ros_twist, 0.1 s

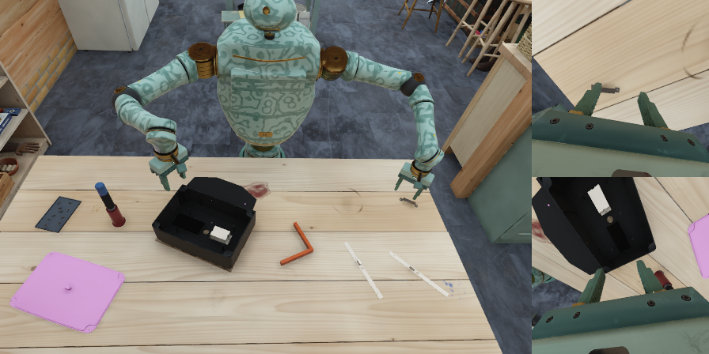R 497 -309 260, 0 1 -100, 78 -63 0, 56. L 406 551 91, 0 -1 -100, -61 -80 1, 65. Base. Camera 1184 -71 1083, -65 5 -76, 3 100 4

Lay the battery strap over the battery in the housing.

right_twist: {linear: {x: 0.000, y: 0.000, z: 0.000}, angular: {x: 0.00, y: 0.00, z: 0.00}}
right_gripper: {position: 0.056}
left_twist: {linear: {x: -0.024, y: 0.147, z: -0.045}, angular: {x: -0.02, y: 0.03, z: 0.27}}
left_gripper: {position: 0.060}
cmd_vel: {linear: {x: 0.000, y: 0.000}, angular: {z: 0.00}}
